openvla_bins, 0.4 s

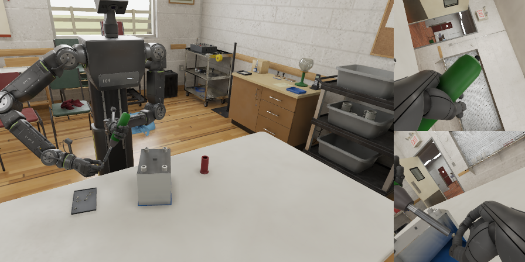R -390 142 1077, 79 6 61, 55 36 -75, 0, tips 16 35 90, 16 45 91, 6 38 52, -8 36 47, -18 35 43. L -324 -17 1010, -14 -4 -99, -95 -27 15, 0, tips 13 -45 102, 17 -65 105, 3 -39 104, -10 -50 102, -24 -51 92. Base. Camera 791, 5 -90 -44

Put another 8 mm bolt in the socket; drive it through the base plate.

128 127 129 126 130 127 0 128 128 128 128 128 129 128 128 128 128 128 128 128 128 128 128 128 128 128 128 128 0 128 128 128 128 128 128 128 128 128 128 128 128 128 128 128 128 128 128
